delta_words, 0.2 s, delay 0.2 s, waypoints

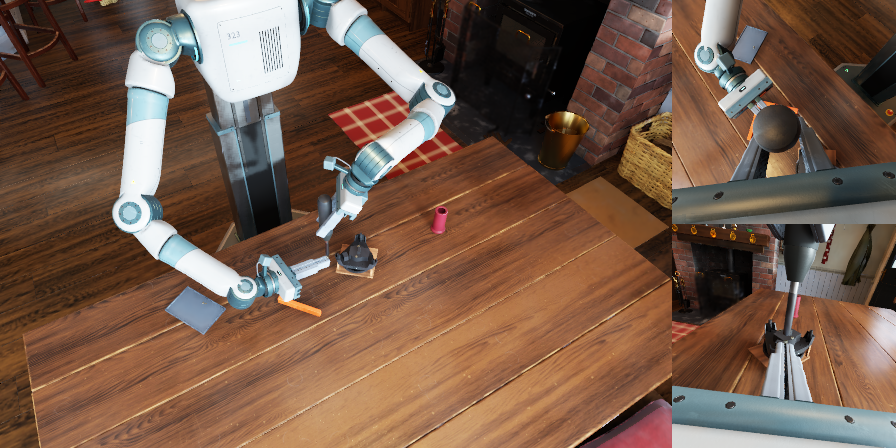R -52 1125 843, 80 24 55, 56 1 -83, 2. L -52 975 851, -50 87 0, 1 0 100, 37. Base. Camera 1220, -1 75 66, 100 2 0

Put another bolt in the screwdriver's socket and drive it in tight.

R tipnear 1 close 2 L down 7 near 2 close 37 B500500500
